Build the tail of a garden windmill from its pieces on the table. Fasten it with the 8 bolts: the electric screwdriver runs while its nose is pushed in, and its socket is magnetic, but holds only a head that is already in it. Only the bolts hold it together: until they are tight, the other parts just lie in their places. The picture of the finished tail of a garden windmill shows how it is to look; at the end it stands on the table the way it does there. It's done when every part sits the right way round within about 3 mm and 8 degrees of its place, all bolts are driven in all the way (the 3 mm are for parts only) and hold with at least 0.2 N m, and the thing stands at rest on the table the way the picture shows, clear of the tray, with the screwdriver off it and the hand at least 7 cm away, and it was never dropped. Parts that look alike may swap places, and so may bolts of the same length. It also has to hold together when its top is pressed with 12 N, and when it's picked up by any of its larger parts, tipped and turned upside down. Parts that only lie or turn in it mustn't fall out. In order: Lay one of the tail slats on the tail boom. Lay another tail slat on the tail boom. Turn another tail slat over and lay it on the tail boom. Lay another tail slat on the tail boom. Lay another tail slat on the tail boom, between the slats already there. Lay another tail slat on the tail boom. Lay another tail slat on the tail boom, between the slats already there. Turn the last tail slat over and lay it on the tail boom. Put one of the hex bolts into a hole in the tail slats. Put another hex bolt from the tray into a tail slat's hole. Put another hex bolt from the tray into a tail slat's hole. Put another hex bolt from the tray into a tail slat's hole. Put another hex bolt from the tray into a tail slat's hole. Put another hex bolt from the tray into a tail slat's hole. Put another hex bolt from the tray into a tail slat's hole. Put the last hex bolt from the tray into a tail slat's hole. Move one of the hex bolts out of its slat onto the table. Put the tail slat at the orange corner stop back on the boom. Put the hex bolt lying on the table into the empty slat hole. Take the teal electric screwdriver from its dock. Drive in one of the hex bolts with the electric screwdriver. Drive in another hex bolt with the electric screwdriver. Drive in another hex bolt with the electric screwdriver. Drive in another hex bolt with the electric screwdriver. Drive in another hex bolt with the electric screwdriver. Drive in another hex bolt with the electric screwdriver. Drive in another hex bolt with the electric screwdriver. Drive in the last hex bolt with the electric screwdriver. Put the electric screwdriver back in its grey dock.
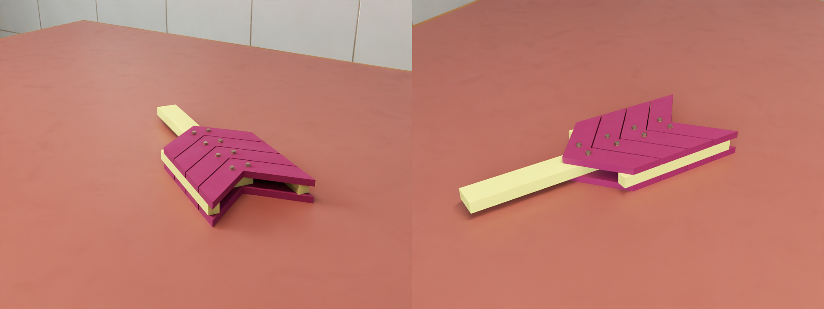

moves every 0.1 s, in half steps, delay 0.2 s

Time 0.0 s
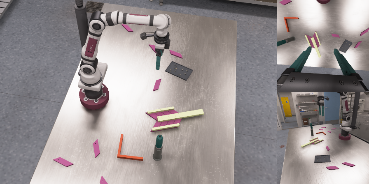C554 R533790510501600500520500598080

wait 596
R501500502500500500460
R507508515499502498460
R515518532498504494460
R522528549497506493466
R528538564495506491500
R535546572496506488500
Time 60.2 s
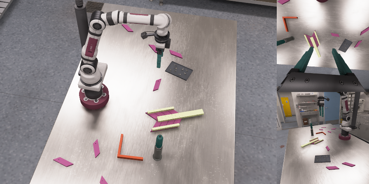C554 R534792513502600499522500598059

R536550577498508488500
R536554577497508490500
R536558577497506490500
R533560573498506488500
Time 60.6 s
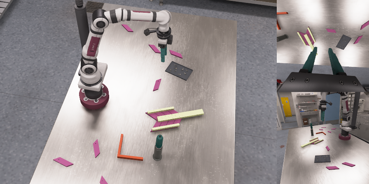C554 R542803530510599494528503596039

R529560572500506490500
R527560573500504490500
R527560573500504490500
R527562576500506490500
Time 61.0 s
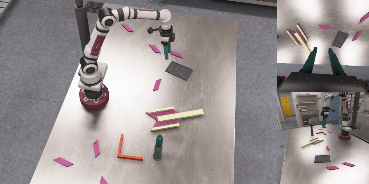C554 R548815544515598491532504595039

R527564578500506490500
R528566577500504490500
R528564577500504490500
R533564576500504490500
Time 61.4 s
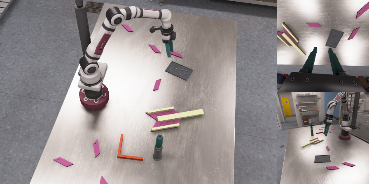C554 R555830562521597488536504593039

R534564575500504490500
R533564573500504490500
R530566573500504490500
R530568573498506488500
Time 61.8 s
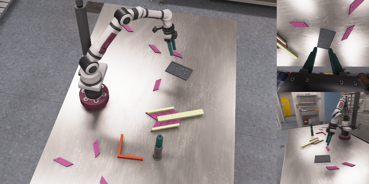C554 R561844578527595485540504592039

R533570571500506487500
R532566566501504489500
R530560560500504490500
R526554551500504490500
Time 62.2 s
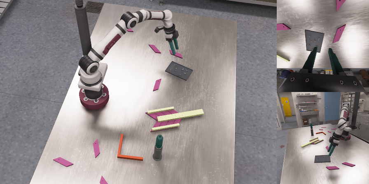C554 R568859593532593481545502589039

R522548544500502490500
R519536533501502492500
R513524523
R507514512502500496500
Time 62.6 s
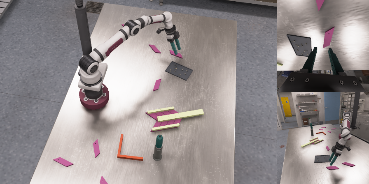C554 R572869603537591479547501588039

R504506505500500497500
hold
hold
hold
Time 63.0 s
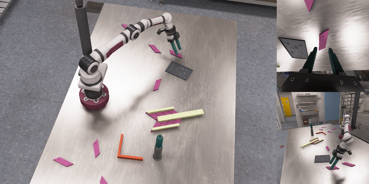C554 R574872606539590479548500588039

hold
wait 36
R500506500
R500520497
R501526494
